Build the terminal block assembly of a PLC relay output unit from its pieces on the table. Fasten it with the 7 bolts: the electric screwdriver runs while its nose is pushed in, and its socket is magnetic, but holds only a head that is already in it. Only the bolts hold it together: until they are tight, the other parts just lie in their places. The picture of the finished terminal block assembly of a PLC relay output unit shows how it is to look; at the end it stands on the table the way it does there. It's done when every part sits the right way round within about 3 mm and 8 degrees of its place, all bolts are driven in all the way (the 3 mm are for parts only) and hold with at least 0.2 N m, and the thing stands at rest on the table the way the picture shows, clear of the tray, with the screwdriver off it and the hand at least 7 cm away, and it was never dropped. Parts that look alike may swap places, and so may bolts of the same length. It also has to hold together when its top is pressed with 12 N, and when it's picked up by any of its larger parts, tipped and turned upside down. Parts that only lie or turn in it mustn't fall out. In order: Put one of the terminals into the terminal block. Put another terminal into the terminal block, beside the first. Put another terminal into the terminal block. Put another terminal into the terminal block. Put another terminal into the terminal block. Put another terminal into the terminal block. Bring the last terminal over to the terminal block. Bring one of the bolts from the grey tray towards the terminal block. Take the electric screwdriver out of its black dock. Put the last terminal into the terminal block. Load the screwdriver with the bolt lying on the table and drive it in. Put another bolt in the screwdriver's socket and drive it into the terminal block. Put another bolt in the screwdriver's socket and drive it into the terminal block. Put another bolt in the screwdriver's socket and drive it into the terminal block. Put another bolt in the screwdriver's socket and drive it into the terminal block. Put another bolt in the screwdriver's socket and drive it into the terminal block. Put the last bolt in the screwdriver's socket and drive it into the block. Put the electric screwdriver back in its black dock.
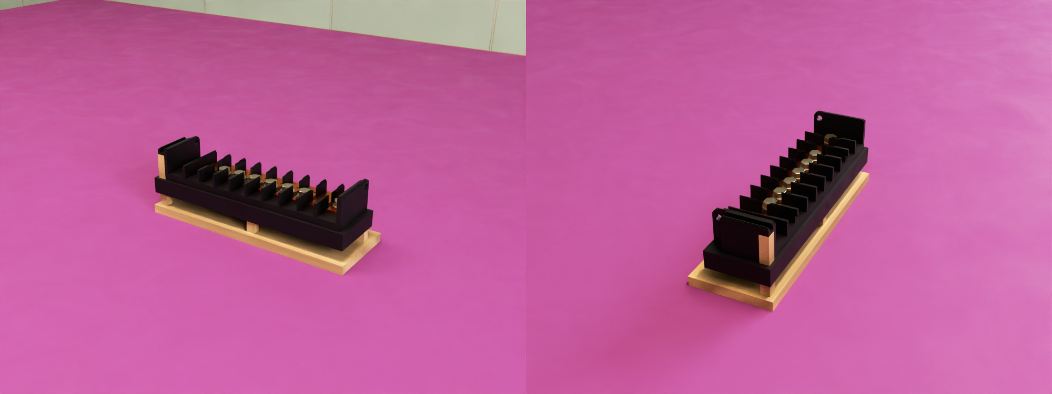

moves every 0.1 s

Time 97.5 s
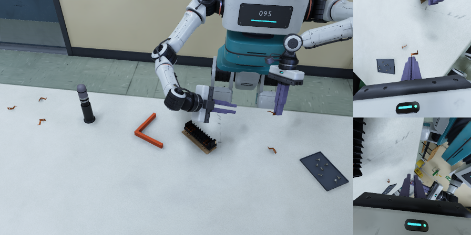C544 R555713478581547535512429569012e483687531 L586714475493590456458537583001e668627501

R516501502503501498500 L470492494489534485500
R510501501 L471492494489533484500
R506500500 L471492494489533483500
L471492495488533482500e468488503
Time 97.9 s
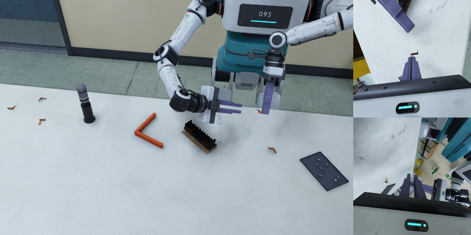C544 R559713478582546536511427568012e485689531 L574712474490583446514555582001e654622501

R501501499 L472492495488532481500
L474492495488531480500
R500500500 L477492495489528481500
L480493496491523484500
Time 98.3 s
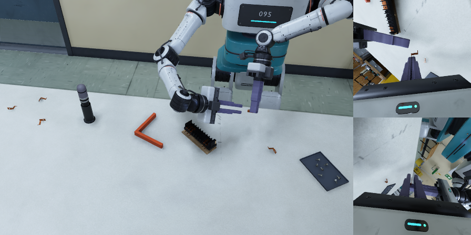C544 R559713478582546536511427568012e485689531 L564710473487576437563556555001e641617503

L484494497493517488500
L489496498495511492500
L495498499497506496500
hold
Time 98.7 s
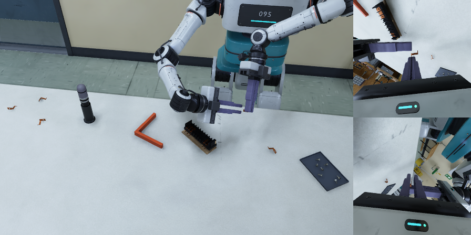C544 R559713478582546535511428568012e485689531 L561708472486573434576551541001e635616505

L500500500500500500500
hold
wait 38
R501500500
R503499499
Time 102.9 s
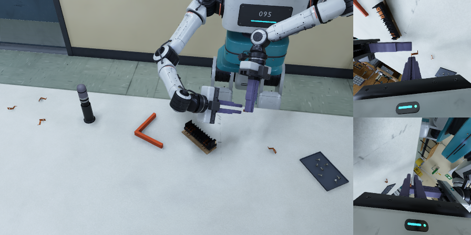C544 R559713478582546535511428568012e485689531 L561708472486574434575551541001e635616505

R505500499501500501500
R506501500
R507502502
R506502503501500500500
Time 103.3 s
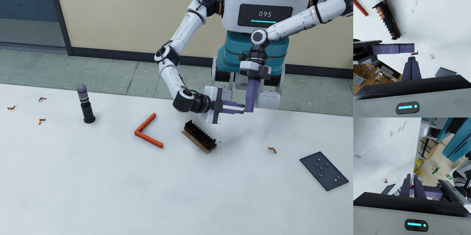C544 R562713478581546536512427567012e486690530 L561708472486574434575551541001e635616505

R505501502
R505501500
R504502500
R502502501
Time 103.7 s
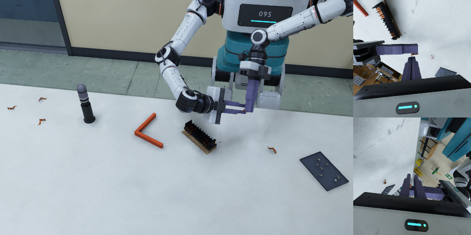C544 R564714479581546536512426567012e487690530 L561708472486574434575551541001e635616505

hold
hold
R500500500500500500488
hold
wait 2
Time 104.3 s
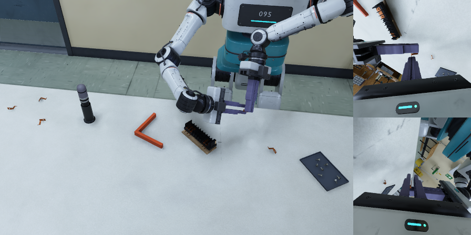C544 R564714479581546536512426567009e487690530 L561708472486574434575551541001e635616505

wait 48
L500500500500500500514
L500500500500500500511
hold
hold
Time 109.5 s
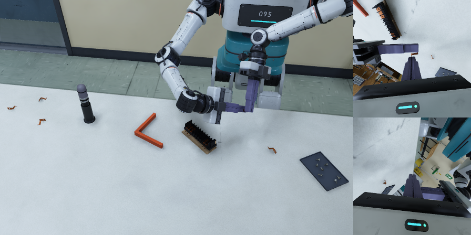C544 R564714479581546536512426567000e487690530 L561708472486574434575551541006e635616505

hold
hold
L500499501
L500497503
R499500500499500501500 L501493506
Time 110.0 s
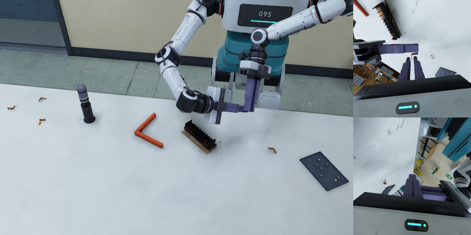C544 R564714479581546536512426567000e487690530 L561708473486574434575551541012e635616505

R498501500498499501500 L502489509e501489506
R494502499495498502500 L502487511
R489504497491496504500 L502487512
R482505495486493506500 L502489510
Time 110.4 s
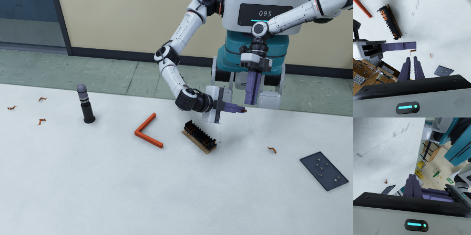C544 R562715479579550535512431571000e486689530 L562703477486573434575551541012e637611508

R476507493480490509500 L502491507
R471508491477487511500 L501494505
R469508490477485512500
R468507489478483513500
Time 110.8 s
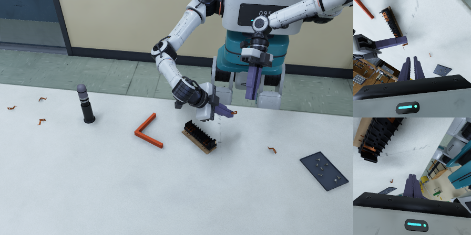C544 R551718475565570529506457590000e483682529 L562700480486574434575551541012e637609509

R467505490479482513500
R467505490480481513500
R466506489481480514500
R466505488482479515500
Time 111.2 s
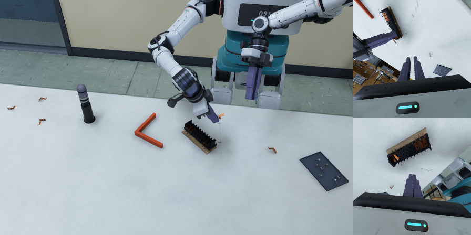C544 R534722469539591517480490598000e480676529 L562700480486574434575551541012e637609509

R465505489484478516500
R465505490486478516500
R467505491488478516500
R471506492490479515500
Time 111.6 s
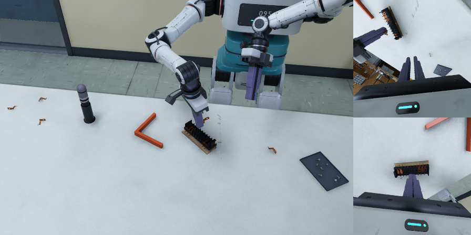C544 R518724465512599504449503586000e477671529 L562700480486574434575551541012e637609509

R475509494493483513500
R482512496495488510500
R490515498497493506500
R496515499499497503500
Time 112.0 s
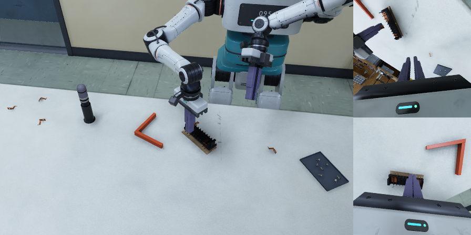C544 R510730463497600496433500574000e476671531 L562700480486574434575551541012e637609509

R499511499
R500507499
R500504500
hold
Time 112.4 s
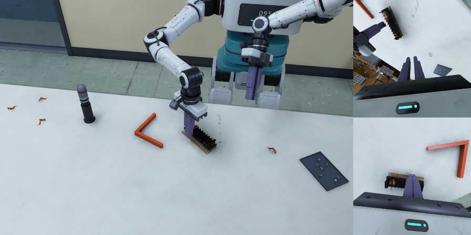C544 R509733463496600496432500573000e476672531 L562700480486574434575551541012e637609509

R500500501
hold
hold
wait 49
R500502500
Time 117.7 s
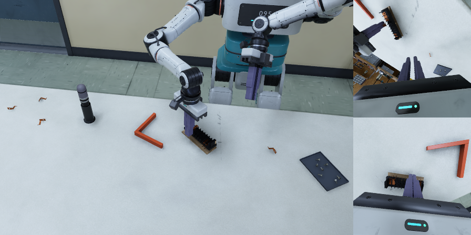C544 R509733463496600496432500574000e476672531 L562700480486574434575551541012e637609509

R500504501
R500505501499500501500
R500504501
R500503501500500500500
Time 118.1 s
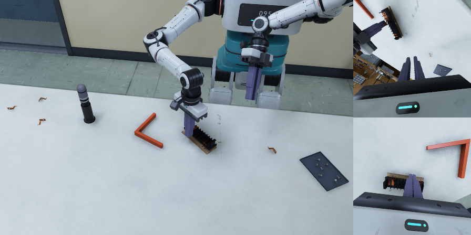C544 R509735463495600496432500574000e475673532 L562700480486574434575551541012e637609509

R500503500
hold
R500502501
R501502500
